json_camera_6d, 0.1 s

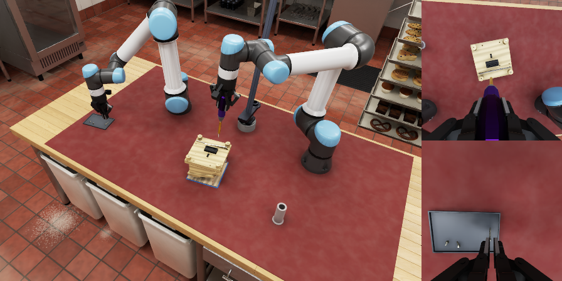R -581 -139 1679, 2 73 69, 95 20 -24, 6. L 51 -150 1272, -9 68 72, -85 -43 30, 30. Camera 1143, 2 -72 -70
{"right": {"position": [-0.581, -0.139, 1.679], "rotation": [0.305, -0.659, 0.687, 0.952, 0.196, -0.236], "gripper": 0.006}, "left": {"position": [0.051, -0.150, 1.272], "rotation": [-0.515, 0.590, -0.622, -0.853, -0.429, 0.298], "gripper": 0.030}}

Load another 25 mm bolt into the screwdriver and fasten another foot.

{"right": {"position": [-0.584, -0.124, 1.696], "rotation": [0.331, -0.658, 0.676, 0.944, 0.234, -0.234], "gripper": 0.007}, "left": {"position": [0.079, -0.142, 1.277], "rotation": [-0.515, 0.592, -0.620, -0.856, -0.387, 0.342], "gripper": 0.020}}
